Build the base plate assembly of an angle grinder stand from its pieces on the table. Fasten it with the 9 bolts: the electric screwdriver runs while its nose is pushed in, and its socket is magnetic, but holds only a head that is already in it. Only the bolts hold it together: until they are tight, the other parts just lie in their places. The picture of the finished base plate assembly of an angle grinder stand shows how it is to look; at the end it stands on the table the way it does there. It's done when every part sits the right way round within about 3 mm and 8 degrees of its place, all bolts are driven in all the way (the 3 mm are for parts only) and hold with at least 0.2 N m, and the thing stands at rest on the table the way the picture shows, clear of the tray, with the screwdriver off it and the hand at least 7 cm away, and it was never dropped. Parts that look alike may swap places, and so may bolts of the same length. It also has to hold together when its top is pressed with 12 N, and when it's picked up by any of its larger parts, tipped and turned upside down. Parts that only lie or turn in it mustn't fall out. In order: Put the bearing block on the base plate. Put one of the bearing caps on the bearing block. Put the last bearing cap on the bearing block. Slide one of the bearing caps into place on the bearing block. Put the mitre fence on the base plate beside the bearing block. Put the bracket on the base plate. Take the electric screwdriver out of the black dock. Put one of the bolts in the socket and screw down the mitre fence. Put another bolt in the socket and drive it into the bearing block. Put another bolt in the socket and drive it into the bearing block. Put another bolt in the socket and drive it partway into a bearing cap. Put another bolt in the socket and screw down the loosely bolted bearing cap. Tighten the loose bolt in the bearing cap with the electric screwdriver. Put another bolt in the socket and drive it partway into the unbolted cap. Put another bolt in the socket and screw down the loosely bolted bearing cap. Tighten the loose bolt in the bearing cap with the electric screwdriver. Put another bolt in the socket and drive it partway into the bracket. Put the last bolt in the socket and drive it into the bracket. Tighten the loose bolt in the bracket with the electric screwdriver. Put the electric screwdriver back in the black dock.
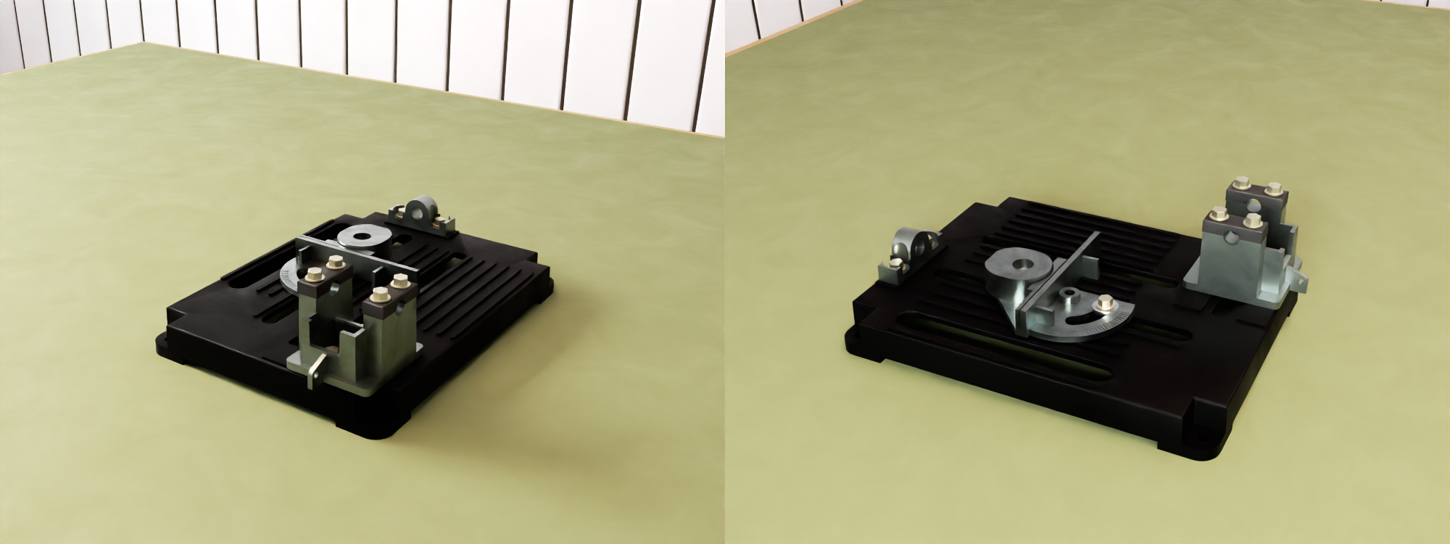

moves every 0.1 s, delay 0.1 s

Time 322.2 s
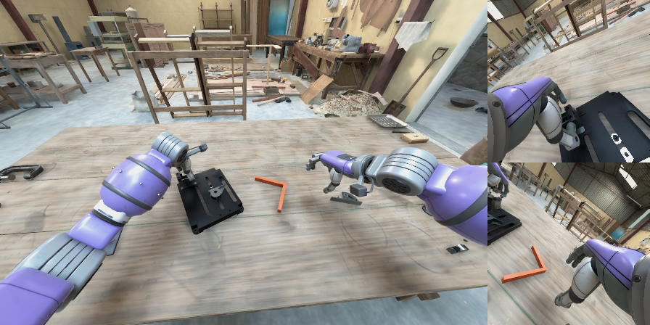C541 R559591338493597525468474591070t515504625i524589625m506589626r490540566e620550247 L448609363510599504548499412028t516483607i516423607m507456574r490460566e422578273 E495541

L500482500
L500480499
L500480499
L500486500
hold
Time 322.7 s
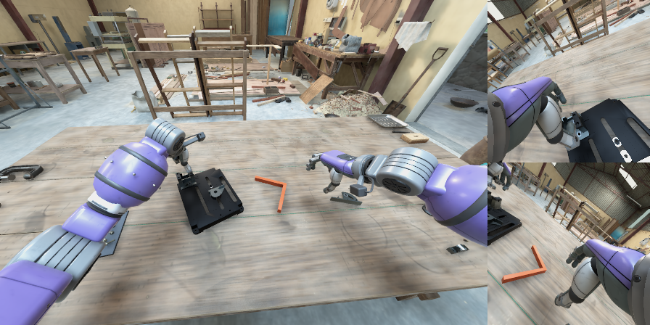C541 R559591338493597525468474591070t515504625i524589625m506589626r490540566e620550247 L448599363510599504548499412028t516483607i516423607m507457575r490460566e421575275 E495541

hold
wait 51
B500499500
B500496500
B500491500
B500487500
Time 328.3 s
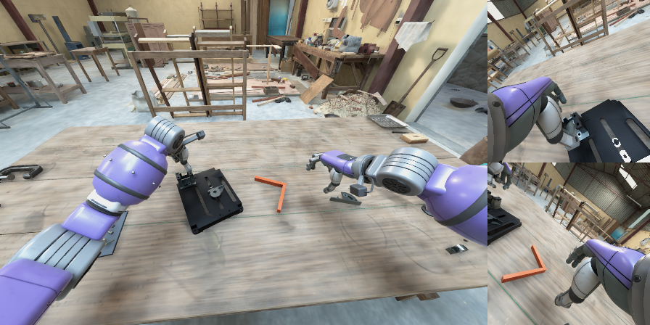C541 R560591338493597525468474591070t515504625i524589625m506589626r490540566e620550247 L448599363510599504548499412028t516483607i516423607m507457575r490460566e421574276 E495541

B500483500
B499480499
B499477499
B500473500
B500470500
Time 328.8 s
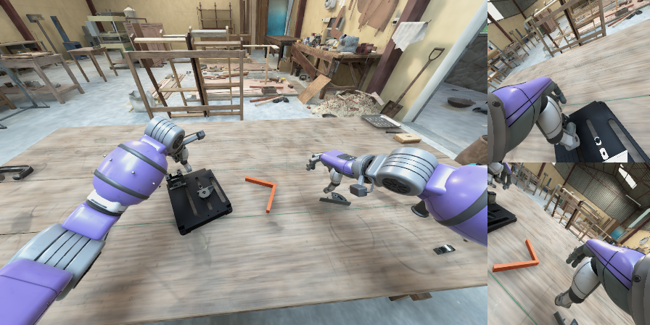C541 R560592339492597525467474591070t515504625i524589625m506589626r490540566e620551248 L448600363510599504549499413028t516483607i516423607m507457575r490460566e422575275 E495541

B500468499
B499466499
B499463500
B499462500
B500462499
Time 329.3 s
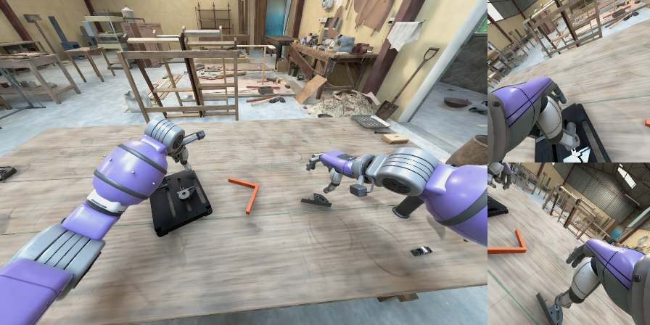C541 R564593339492597525467474591070t515504625i524589625m506589626r490540566e623552248 L452601363510599504549499413028t516483607i516423607m507457575r490460566e424576275 E495541

B500462499
B499462499
B499463500
B499463500
B500464499
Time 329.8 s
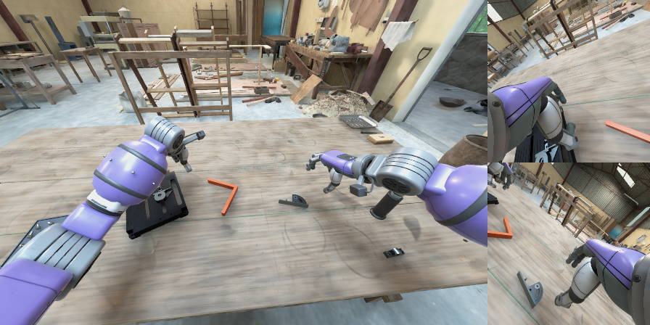C541 R565592342492597525467474591070t515504625i524589625m506589626r490540566e623551251 L453599366510599504548499412028t516483607i516423607m507457575r490460566e425575278 E495541

B500466499
B500468499
B499471500
B499474500
B500477500
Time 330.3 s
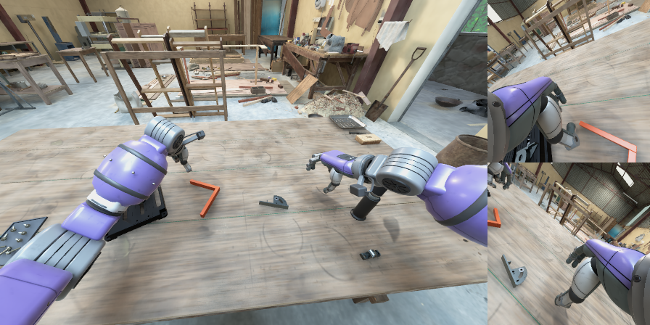C541 R562592339492597525467474591070t515504625i524589625m506589626r490540566e622551248 L450599362510599504549499413028t516483607i516423607m507457575r490460566e423575275 E495541

B500481499
B500484499
B500488500
B500492500
B500496500
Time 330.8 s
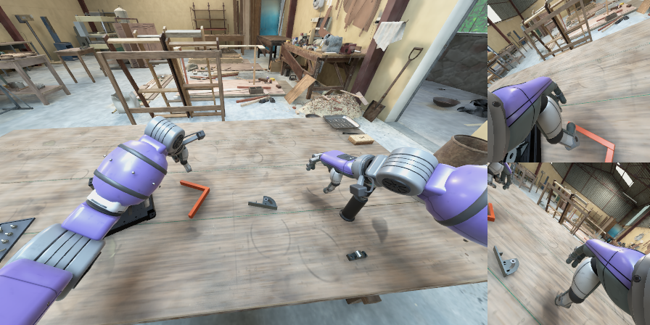C540 R561593338492597525466474590070t515504625i524589625m506589626r490540566e622552248 L449600361509599504549499413028t516483607i516423607m507457575r490460566e423576274 E495541

hold
hold
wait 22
Li500499501
Lt501503505i499496507
Lt502510513i498487515
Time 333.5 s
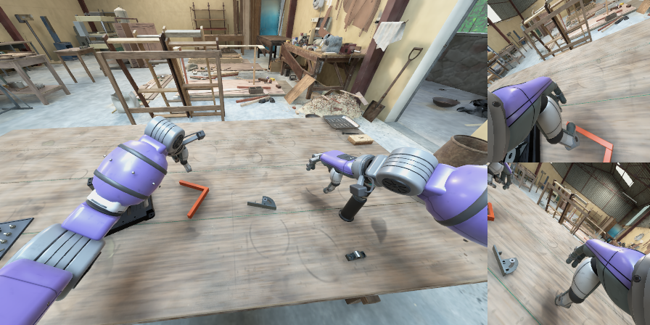C541 R560593339493597525468474591070t515504625i524589625m506589626r490540566e619552248 L448600365510599504547499412029t516483607i516422608m507457575r490460566e421576278 E495541

Lt499519516i499478515
Lt499524510i501481508
Lt501518504
Lt500508500i501495499
Lt499503499i500497499
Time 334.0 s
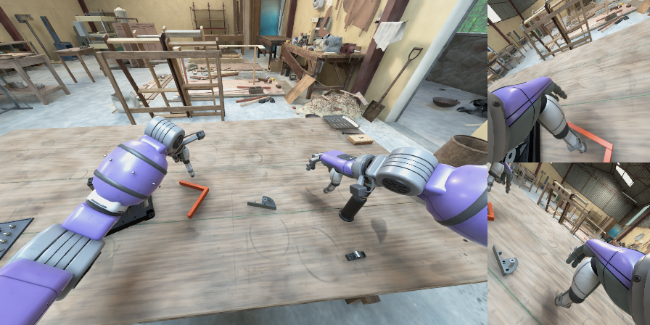C541 R560593339493597525468474591070t515504625i524589625m506589626r490540566e619552248 L448600365510599504547499412068t517510623i516397624m507457575r490460566e421576278 E495541

hold
hold
hold
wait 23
L503504499t500489502i500511502
L509513496500502500500t500484504i500516504m500500499
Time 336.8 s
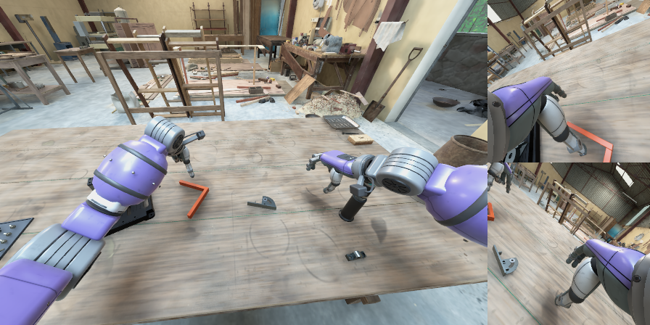C541 R560593339493597525468474591070t515504625i524589625m506589626r490540566e619552248 L448600365510599504547499412071t516512623i515395624m507457575r490460566e421576278 E495541

L519522493500505500500t500470503i500529503m500500497r500500497
L531527489501510500500t501459498i502539498
L541528485501516500500t502461494i503537494m500500497r500500497
L544523484501522501500t499505499i499492499m500500502r500500503
L546517484501526501500t499513501i498486501
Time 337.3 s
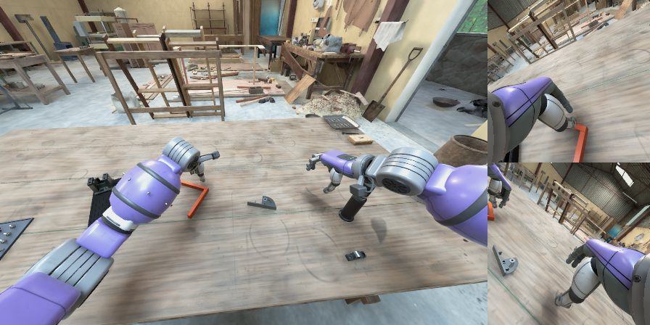C541 R560593339493597525468474591070t515504625i524589625m506589626r490540566e619552248 L463613359510599503530500405000t517463623i518444624m507457571r490460563e424582274 E495541

L545511485502528500500t499519501i498482501e501504497
L543506486502530500500t499514499i499488499
L537503487501529500500t500516500i500485500
L534500487501530500500t500517500i500484500
L532499489502530500500
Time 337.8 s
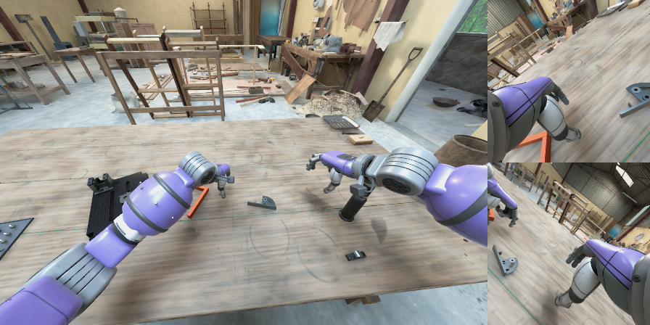C541 R559595339492597525466474591070t515504625i524589625m506589626r490540566e621554248 L485620349509600501479503402042t515492625i515413626m507457574r490460566e426587269 E495541

L530498490502529500500
L528498491501530500500
L526497491501530500500
L524496492501529500500
L523495492501529500500
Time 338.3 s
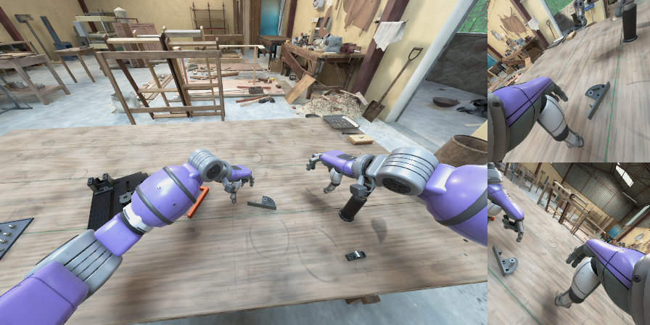C541 R559595339492597525466474591070t515504625i524589625m506589626r490540566e621554248 L501619343508600499431505428055t515501624i515406625m507457574r490460566e429583273 E495541

L523494492502530501500
L520494492502530501500
L518495493501530501500
L516496494501529500500
L515495495502529500500
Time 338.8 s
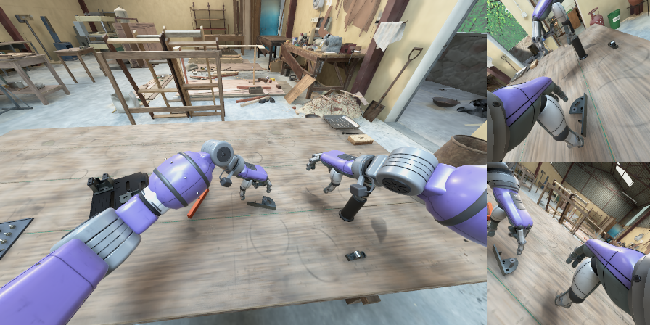C541 R559595339492597525466474591070t515504625i524589625m506589626r490540566e621554248 L512616339505600498403505476055t515501624i515406625m507457574r490460566e437577281 E495541

L513495495502527501500
L510496496501523501500
L507501497501517500500
L505508498501510500500
L503511499500505501500
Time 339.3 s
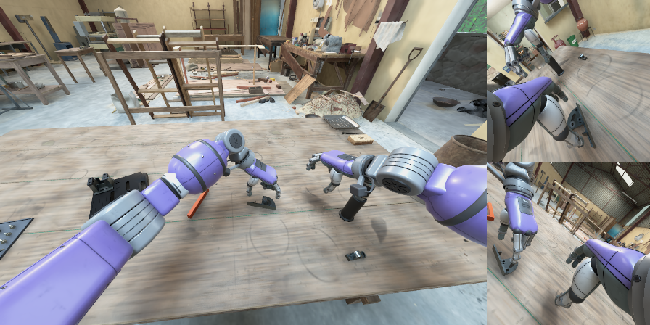C541 R559595339492597525466474591070t515504625i524589625m506589626r490540566e621554248 L517615337504600499402504517055t515501624i515406625m507457574r490460566e448571286 E495541

L501507500
L500502500
hold
hold
hold
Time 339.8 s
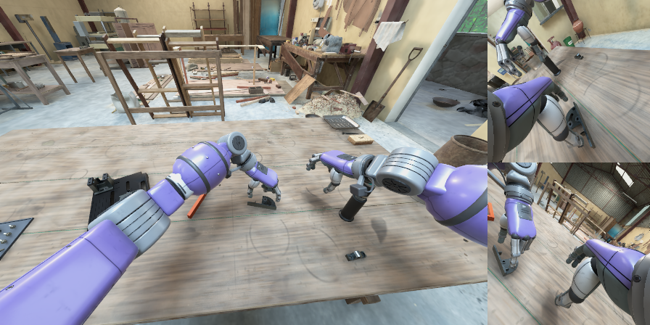C541 R559595339492597525466474591070t515504625i524589625m506589626r490540566e621554248 L518618337503600499402503519055t515501624i515406625m507457574r490460566e451571286 E495541

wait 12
L500503500
L501508500500500499500
L501511500
L500511500
L500511500
L500512500
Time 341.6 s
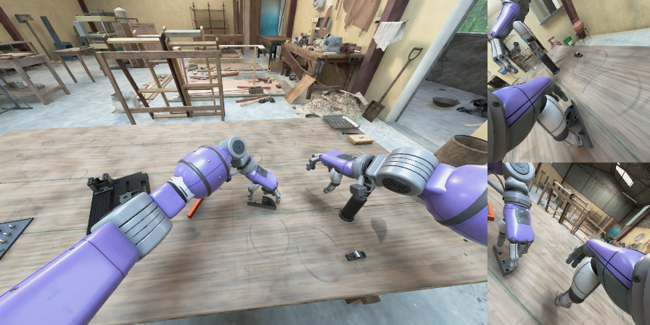C541 R559595339492597525466474591070t515504625i524589625m506589626r490540566e621554248 L518622337504600499402504519055t515501624i515406625m507457574r490460566e452572286 E495541

L500510500
hold
hold
hold
hold
Lt500499500
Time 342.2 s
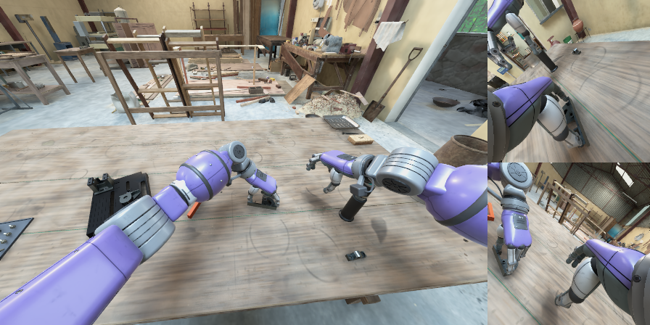C541 R559595339492597525466474591070t515504625i524589625m506589626r490540566e621554248 L518625337504600499402504519055t515501624i515406625m507457574r490460566e453573285 E495541

Lt500495500i500505500
hold
Lt500495500i500505500
Lt500495500i500505500
Lt500495500i500505500
Lt500495500i500499500
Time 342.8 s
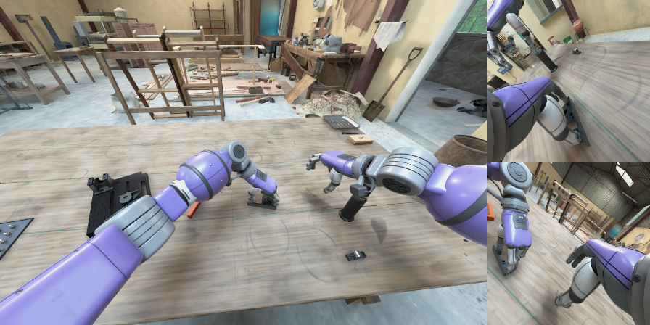C541 R559595339492597525466474591070t515504625i524589625m506589626r490540566e621554248 L518625337504600499402504519045t515495624i515412625m507457574r490460566e453573285 E495541

Lt500496500i500498500
Lt500495500i500507500r500500499
Lt501487499i501517499m500500497r500500497
Lt502478498i502525498
Lt501476497m500500497r500500497
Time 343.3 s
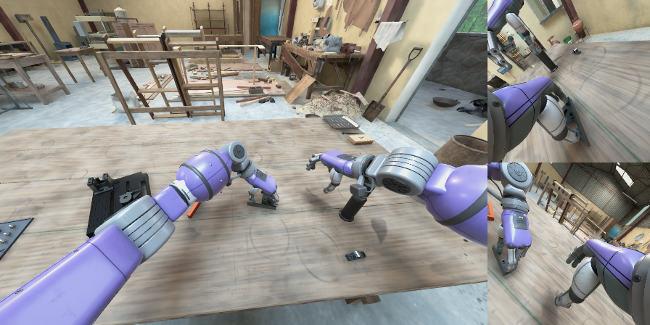C541 R559595339492597525466474591070t515504625i524589625m506589626r490540566e621554248 L518625337504600499402504519041t515491624i515414625m507457573r490460565e453573285 E495541

Lt501475497i502524497m500500497r500500497
L500498500m500500497
L501495500m500500497r500500497
L501491500m500500497
L500487500m500500497r500499497
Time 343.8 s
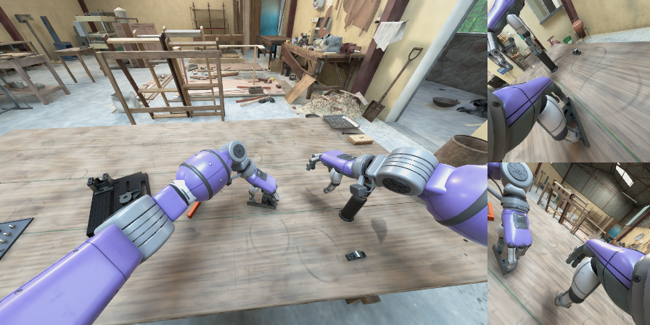C541 R559595339492597525466474591070t515504625i524589625m506589626r490540566e621554248 L518624337504600499402504519040t514491624i515415625m507457568r490460560e453573285 E495541

L500484500m500500497r500499497
L500483500t503475497
L500486500m500499498r500499498e495493503
L500493500
Lm500499499r500499499
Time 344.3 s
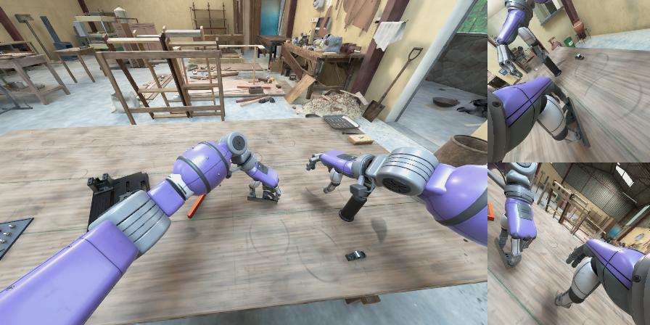C541 R559595339492597525466474590070t515504625i524589625m506589626r490540566e621554248 L518617337504600499402504519040t515491625i515415625m507456564r490458556e451570286 E495541

Lr500499500
hold
hold
hold
hold
Lt501475497
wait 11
B501501500
B502506500
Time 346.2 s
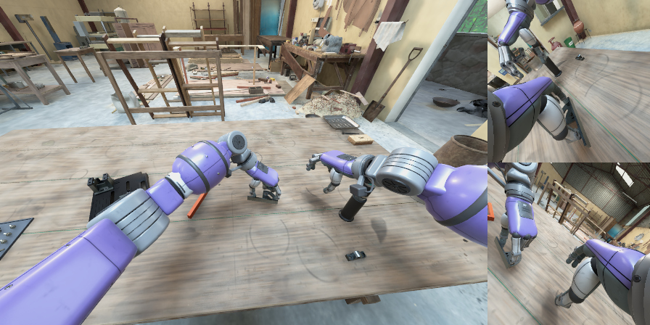C541 R560593339493597525468474591070t515504625i524589625m506589626r490540566e619552248 L518614338504600499402504522040t515491625i515415625m507455563r490457556e449568290 E495541

B505513500
B508521499
B510527499
B511530499
B512532500
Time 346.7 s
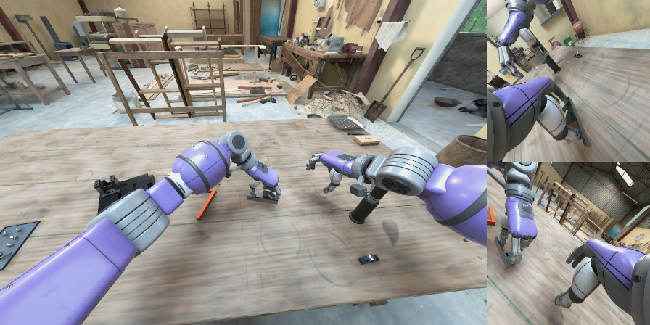C540 R557590339492597525466474591070t515504625i524589625m506589626r490540566e620549248 L515611337504600499402504520040t515491625i515415625m507455563r490457556e449565287 E495541

B513533500
B513533499
B511529499
B509524499
B507518500
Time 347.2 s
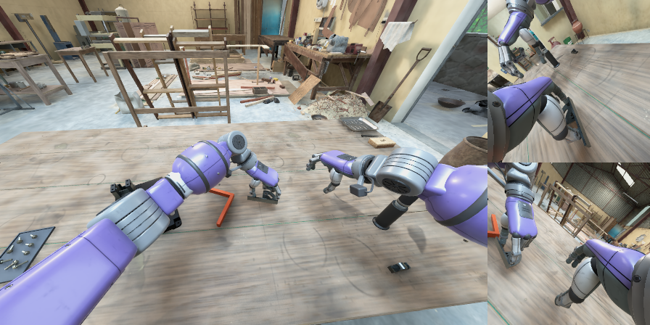C541 R560593340492597525466474590070t515504625i524589625m506589626r490540566e623552249 L518614338504600499402505519040t515491625i515415625m507455563r490457556e453568287 E495541

B505511500
hold
hold
hold
hold
